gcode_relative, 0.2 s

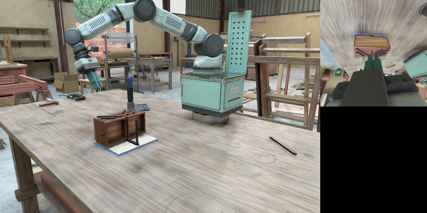R 525 -229 218, -16 44 -88, -94 -35 -1, 6. Camera 1030 668 389, -68 -69 -26, -71 70 -1

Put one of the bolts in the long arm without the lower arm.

G91 G1 X25.1 Y25.4 Z-12.6 A2.1 B0.6 C-3.8 S4.1
